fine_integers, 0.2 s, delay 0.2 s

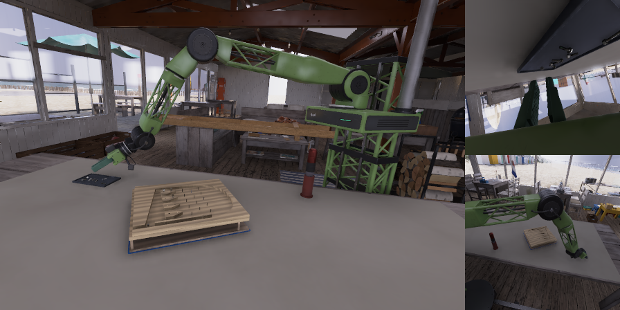R 1179 -168 36, 84 9 -53, -11 99 0, 14. Base. Camera 946 877 379, -34 -90 -26, -94 33 5
117861,-16798,3647,-1171,21271,648,1438,0,0,0

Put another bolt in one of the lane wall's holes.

120655,-16335,1959,-1394,21276,774,985,-15,10,0
